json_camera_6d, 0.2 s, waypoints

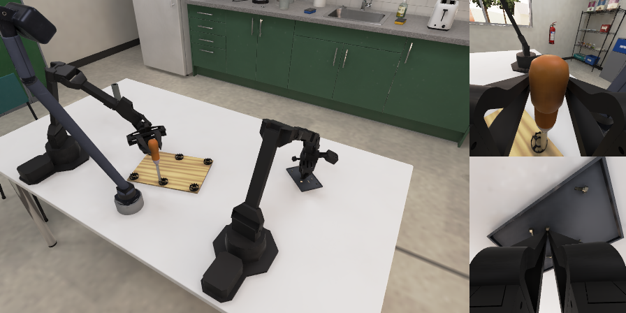R 290 86 1286, -1 79 62, 19 -60 77, 2. L -300 -26 1154, 50 63 -59, -86 31 -40, 37. Camera 1633, 0 -79 -62
{"right": {"position": [0.290, 0.086, 1.286], "rotation": [-0.981, -0.123, 0.147, 0.192, -0.603, 0.774], "gripper": 0.002}, "left": {"position": [-0.300, -0.026, 1.154], "rotation": [0.071, -0.712, -0.699, -0.863, 0.308, -0.401], "gripper": 0.037}}

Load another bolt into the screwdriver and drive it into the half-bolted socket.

{"right": {"position": [0.290, 0.086, 1.286], "rotation": [-0.981, -0.123, 0.147, 0.192, -0.603, 0.774], "gripper": 0.000}, "left": {"position": [-0.300, -0.025, 1.154], "rotation": [0.070, -0.712, -0.699, -0.862, 0.310, -0.402], "gripper": 0.032}}
